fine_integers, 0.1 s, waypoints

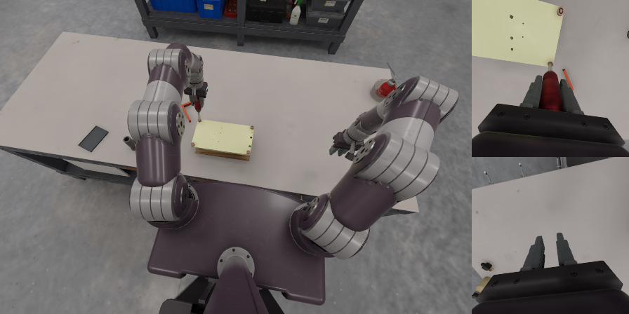R 427 -370 215, -1 1 -100, 0 100 1, 27. L 567 286 245, -2 10 -99, 0 99 10, 34. Base. Camera 2 9 988, 39 6 -92, 16 -99 0
42653,-36958,21475,45,-31304,-133,2651,56694,28556,24504,1,-31126,-1583,3376,0,0,0

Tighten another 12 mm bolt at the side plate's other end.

42622,-36966,21462,43,-31315,-148,2651,56537,28512,24289,-5,-31188,-1342,2373,-1,-67,-1
